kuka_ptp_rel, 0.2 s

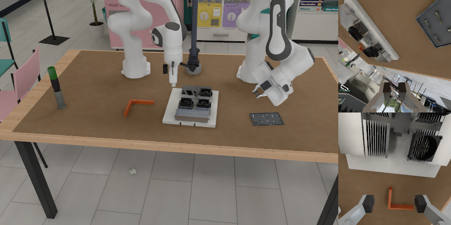R joints 23 0 17 148 -1 31 -54, 399 -71 158, 1 1 -100, 100 9 1, 62. L joints 14 6 -23 144 58 57 -89, 488 329 157, 1 -69 -72, 59 59 -56, 11. Camera 1746 107 939, -80 -12 -59, -13 99 -3

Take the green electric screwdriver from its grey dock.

R: PTP_REL {A1 -2.74, A2 -1.68, A3 -2.69, A4 0.24, A5 0.74, A6 1.44, A7 -7.98}
L: PTP_REL {A1 1.40, A2 0.14, A3 0.52, A4 0.64, A5 -2.31, A6 -5.43, A7 8.53}
